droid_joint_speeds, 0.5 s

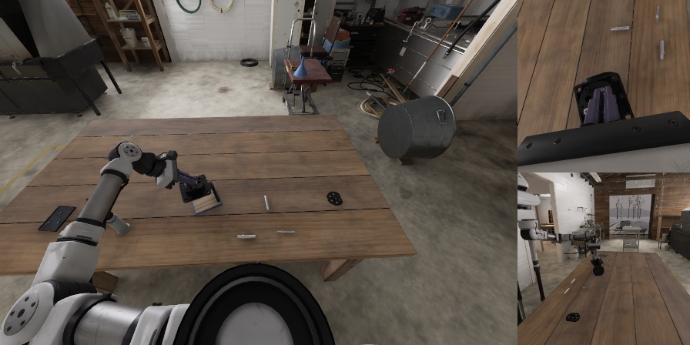R joints -86 75 83 91 69 82 -110, 702 226 941, 19 -60 -78, -96 -30 -1, 4. Torso joints 690. Base. Camera 248 -4 1480, 67 -3 -75, -5 -100 0

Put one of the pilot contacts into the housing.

[-0.01, -0.02, 0.02, 0.00, 0.02, -0.02, 0.02, 1.00, 0.000, 0.000, 0.000, 0.000]
